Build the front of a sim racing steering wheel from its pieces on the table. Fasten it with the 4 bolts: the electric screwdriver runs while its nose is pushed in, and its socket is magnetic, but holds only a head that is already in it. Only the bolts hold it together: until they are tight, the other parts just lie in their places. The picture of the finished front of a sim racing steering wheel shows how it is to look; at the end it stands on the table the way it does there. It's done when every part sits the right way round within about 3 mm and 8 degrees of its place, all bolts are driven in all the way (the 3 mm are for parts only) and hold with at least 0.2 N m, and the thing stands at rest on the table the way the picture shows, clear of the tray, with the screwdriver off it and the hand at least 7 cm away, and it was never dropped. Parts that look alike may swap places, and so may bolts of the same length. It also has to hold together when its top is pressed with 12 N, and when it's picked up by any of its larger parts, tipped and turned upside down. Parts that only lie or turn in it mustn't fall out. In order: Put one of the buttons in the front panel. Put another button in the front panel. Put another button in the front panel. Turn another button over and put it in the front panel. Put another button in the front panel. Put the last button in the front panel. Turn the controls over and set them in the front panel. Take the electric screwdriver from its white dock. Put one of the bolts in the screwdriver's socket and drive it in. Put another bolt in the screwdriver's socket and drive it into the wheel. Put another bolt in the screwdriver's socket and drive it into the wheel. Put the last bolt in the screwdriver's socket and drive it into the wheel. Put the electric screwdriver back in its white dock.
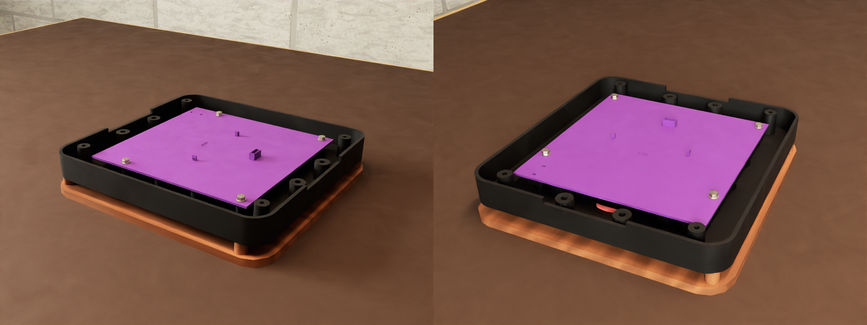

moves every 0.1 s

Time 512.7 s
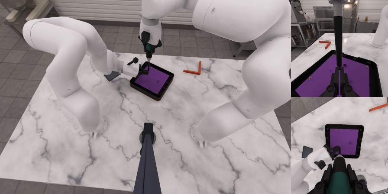C564 R503622383500600499588500453033e572560302 L499671382597525493493500400003e436566328

R500501500500482501500
R500501500500483501500
R500500500500483500500
R499500500500483500500
R499500500500483500500
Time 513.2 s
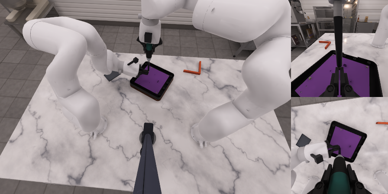C564 R503622383500600500599500484033e572560302 L499671382597525493493500400003e436566328

R499500500500483500500
R499500500500482500500
R499500500500482500500
R500500500500482501500
R499500500500483500500
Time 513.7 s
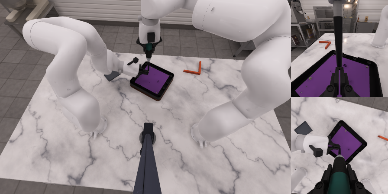C564 R502622383499600499599501517033e572560302 L499671382597525493493500400003e436566328

R499500500500483500500
R499501500500483500500
R500500499500483500500
R500500499500483500500
R499500499500482500500
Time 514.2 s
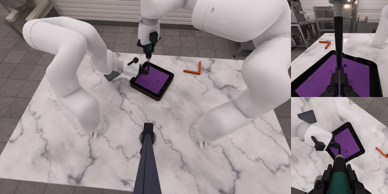C564 R502622382500600500589500547033e572560302 L499671382597525493493500400003e436566328

R499500500500483500500
R499500500500485500500
R500500500500488501500
R500500500500491501500
R500499500500495500500
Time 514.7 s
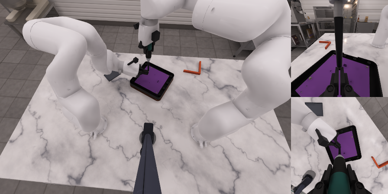C564 R502622382499600499574501567033e572560302 L499671382597525493493500400003e436566328

R499500500500498500500
R500500500
hold
hold
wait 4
R500500500500502500500
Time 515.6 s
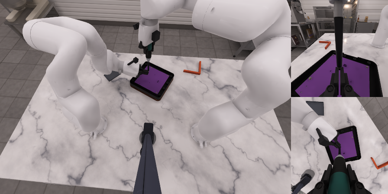C564 R502622382500600499573501568033e572560302 L499671382597525493493500400003e436566328

R500499500500505500500
R500499500500508500500
R500499501500511500500
R500500501500515500500
R500500501500517500500
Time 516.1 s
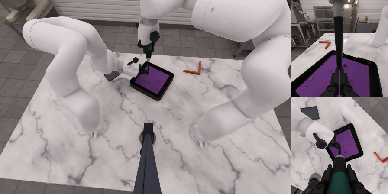C564 R502622383500600499584501555033e572560303 L499670382597525493493500400003e436566328

R501500500500517500500
R501500500500517500500
R501500500500517500500
R501500500500518500500
R501500500500518500500
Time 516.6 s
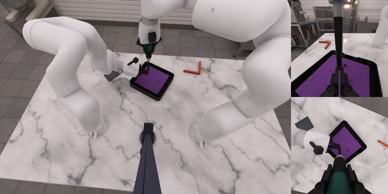C564 R502622383499600499598501522033e572560302 L499670382597525493493500400003e436566328

R501500500500517500500
R501500500500517500500
R501500500500517500500
R501500501500517500500
R501500501500517500500
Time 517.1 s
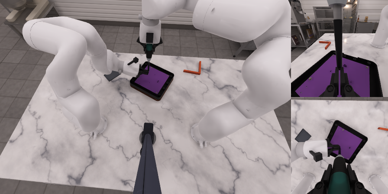C564 R503623383499600499600501491033e572560302 L499670382597525493493500400003e436566328

R500499500500518500500
R500499500500518500500
R500499500500517500500
R501500500500517500500
R501500500500517500500
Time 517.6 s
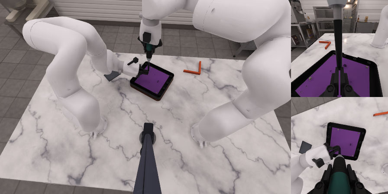C564 R503623383499600499591501460033e572560302 L499670382597525493493500400003e436566328

R500500500500518500500
R500500499500518500500
R501500499500516500500
R501500499500514500500
R501501500500512500500
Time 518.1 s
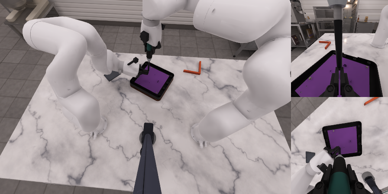C564 R503623383499600499577501436033e573560301 L499670382597525493493500400003e436566328

R500501499500508500500
R500500499500505500500
R500500500
hold
hold
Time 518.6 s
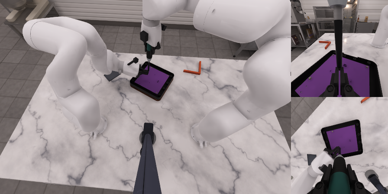C564 R503623383499600500571501430033e573560301 L499671382597525493493500400003e436566328

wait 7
L500500500500500499504
hold
R500501500 L499500500
L497500500
R500498500 L492499500
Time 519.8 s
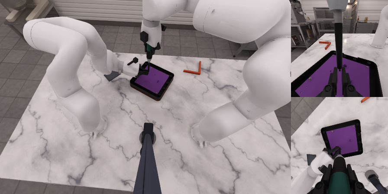C564 R503624382499600499571500430033e573560301 L499670382597524493493500400010e436566329

L486497500
L479495501
L472492501
R498499499 L466487503500500499540
R495501496 L463482504500501497540
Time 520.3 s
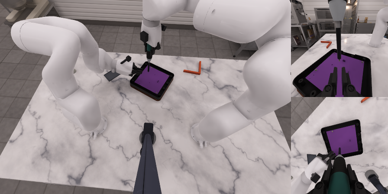C564 R503624382499600500571501430033e573560301 L487667382597524493493500400010e431564327

R490503492 L463476504500501494540
R485505487500500499500 L464472503499501492540
R479507484 L465468503499501491534
R475510481501500499500 L465465504499501490500
R476514481 L467465503499501490500
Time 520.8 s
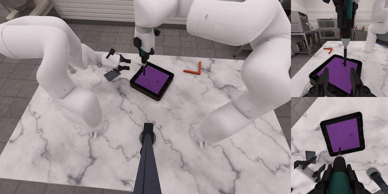C564 R494627375500600500571500430033e571560301 L468652384599511493493500400053e423562325

R480517483 L472471502499501492500
R486519488 L479478502500500493500
R491520493 L485484502500500495500
R495517497 L492491501500501497500
R498513500
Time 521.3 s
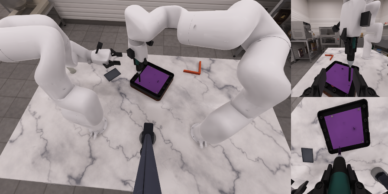C564 R487637370500600500571500430033e569561302 L458641385600501493493500400060e419562324

R500508500
R501504500
R501503500
hold
hold
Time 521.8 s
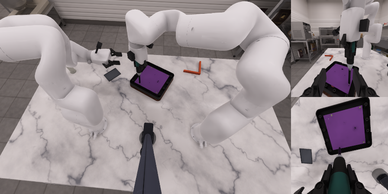C564 R487640370500600500571500430033e568561302 L458641385600500492492500400060e419562325

hold
hold
hold
hold
hold
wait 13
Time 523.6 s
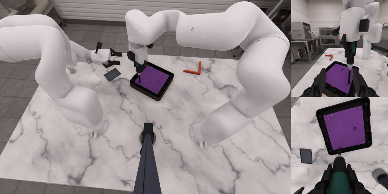C564 R487640370500600500571500430033e568561302 L458641385600500492492500400061e419562325

R499500501
R499501501
R499501501
R500501500
R500502500
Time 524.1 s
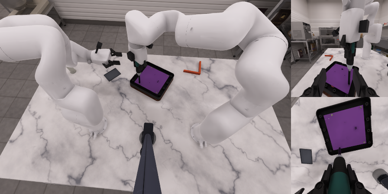C564 R487641370500600500571500430033e568561303 L458641385600500492492500400061e419562325

R500502500
R500501500
R500501500
R500502500
R500502500
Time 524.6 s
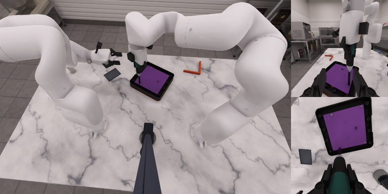C564 R487643370500600500571500430033e568561303 L458641385600500492492500400061e419562325

hold
R500500500
hold
hold
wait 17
R500502500
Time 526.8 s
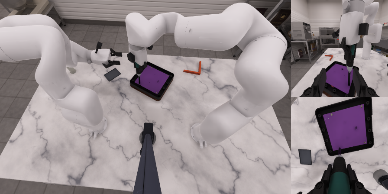C564 R487643370500600500571500430033e568561303 L458641385600500492492500400061e419562325

R500504500
R500506500
R500507500
R500507499
hold
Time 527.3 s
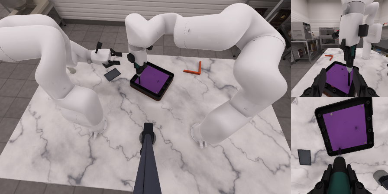C564 R487644370501600500571500430033e568561304 L458641385600500492492500400061e419562325

hold
R500506500
hold
R500506500
R501506499
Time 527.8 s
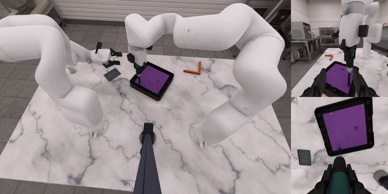C564 R487645370501600500571499430033e567561304 L458641385600500492492500400061e419562325

hold
R501507499
hold
hold
hold
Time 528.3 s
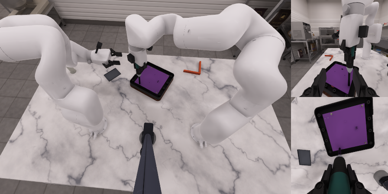C564 R487645370501600500571500430033e567561304 L458641385600500492492500400061e419562325

R500506500
hold
R500507500
hold
hold
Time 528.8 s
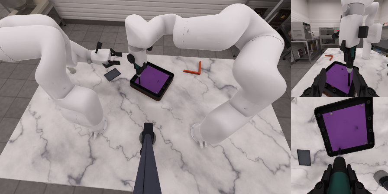C564 R487645370501600500571499430033e567562304 L458641385600500492492500400061e419562325

R501506499
hold
R501507500
hold
hold
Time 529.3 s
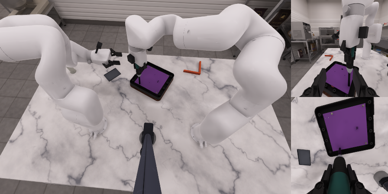C564 R487646370501600500572500430034e567561304 L458641385600500492492500400061e419562325

hold
hold
hold
hold
hold
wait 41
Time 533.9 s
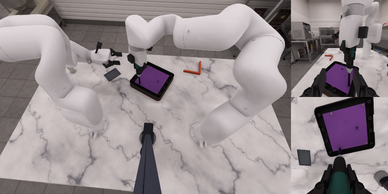C564 R487646371500600500571500430034e567561304 L458641385600500492492500400061e419562325

hold
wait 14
R501506499
R501505499
R501503499
R501500500
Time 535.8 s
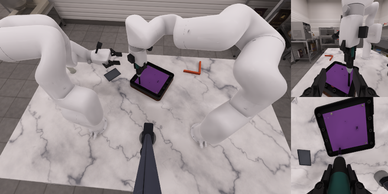C564 R487645370500600500571500430034e568561304 L458641385600500492492500400061e419562325

R501496500 L501500500
R501490500 L504500500
R501482501 L508499499
R501472502 L514500498
R503473504 L519500498
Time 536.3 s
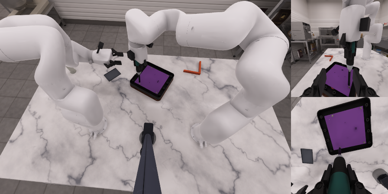C564 R487639371500600501571501430034e568561302 L461641385600500492492500400061e420562324

R508477511 L527500497
R512482519 L529499498
R515491523 L530500497
R514498521500500500500 L529500498
R511501516 L524501498
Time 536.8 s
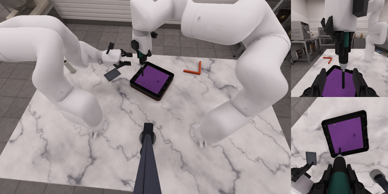C564 R493632380500600500571500430034e569561304 L476641383600500492492500400061e422561320

R506501510 L518500499
R503499505501500500500 L513500499
L507500500
L503500500
R500499500
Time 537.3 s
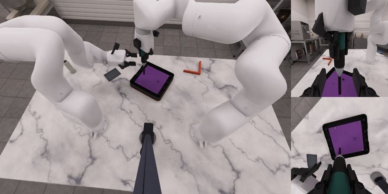C564 R495632382500600501571501430034e569561305 L481641383600500492492500400061e423560319

hold
hold
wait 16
L501500500
L502500499
L506500499
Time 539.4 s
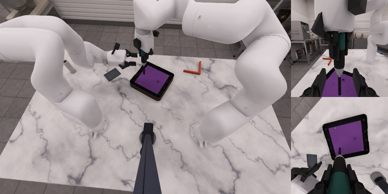C564 R495632382500600501571501430034e569561305 L482641383600500492492500400061e423560319

L509500498
L514499498
L517498498
L519498498
L518499499499499500500
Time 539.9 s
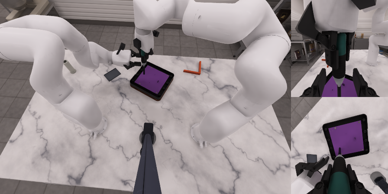C564 R495632382500600501571501430034e569561305 L490640382600500492492500400060e424560318

L516500499
L513500500
L509501499
L505500500
L502501500
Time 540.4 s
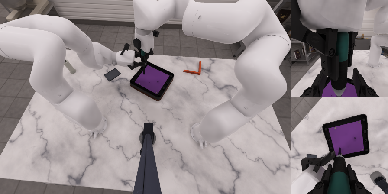C564 R495632382500600501571501430034e569561305 L496640382600500492492499400061e426560318

hold
hold
L500500500500500500460
L500500500500500500460
L500500500500500500460
L500500500500500500460
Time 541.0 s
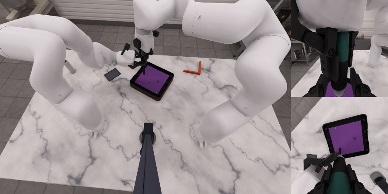C564 R495632382500600501571501430034e569561305 L496641382600500492492499400044e426560318

L500500500500500500460
L500500500500500500465
hold
hold
hold
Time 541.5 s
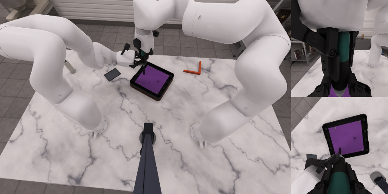C564 R495632382500600501571501430034e569561305 L496641382600500493493499400034e426560318

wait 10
R500500500500500500526
hold
hold
L500498501
hold
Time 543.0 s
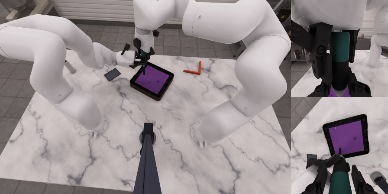C564 R495632382500600501571501430060e569561305 L496641382600500492492499400034e426560318

hold
R500499500
R499495500
R499488500
R499480499
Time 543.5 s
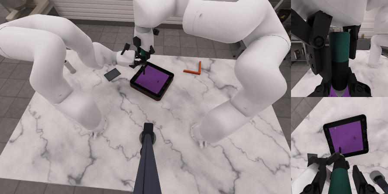C564 R495629382500600501571501430060e569561305 L496641382600500492492499400034e426560318

R499473499
R500467500
R503468501
R508473502
R515485503
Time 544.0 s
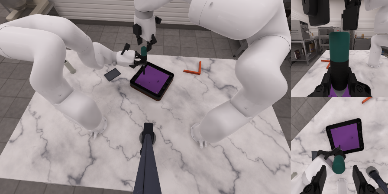C564 R497614382500600501571501430060e569561305 L496641382600500492492499400034e426560318

R524496505
R532509506
R539519507
R542523508
R545524508
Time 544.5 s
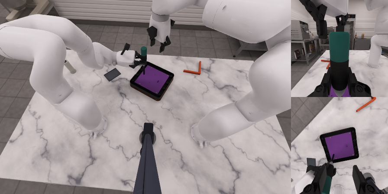C564 R516621386500600501571501430060e575559298 L496641382600500492492499400034e426560318

R543525507 L497499500
R543525507 L492499501500498502500
R545526507499500500500 L483498503499496504500
R543525506 L474496504499494507500
R544526506 L463495506498492509500
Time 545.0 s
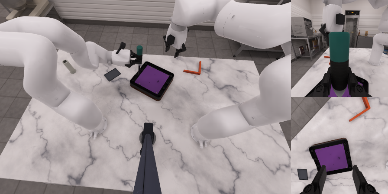C564 R539635390500600500571500430060e580557293 L487640383600507499499498400034e422558312

R543525507 L455494507498490510500
R542524508 L450494509497488511500
R542524507 L450493510498488510500e479500460
R539522506 L450493510498487509500
R537520506 L448493510498486508500
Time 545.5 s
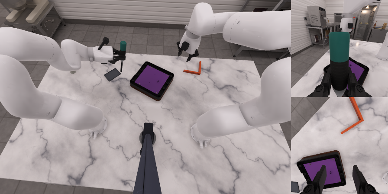C564 R561647394500600500571500430060e582557292 L461637388595525521523495403034e411557292

R527515505500500500500 L450493509499486508500
R518510503 L450493508499485507500
R510506501 L449492508500484506500
L448491509501484505500
L449492508501484504500
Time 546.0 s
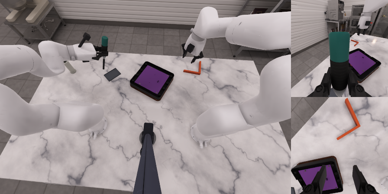C564 R568651395500600500571500430060e583557294 L436633392583534543547498412034e409560276

L448492508501484502500
L447492508502484501500
L448492509503484501500
L447492510504484500500
L448493511504484499500
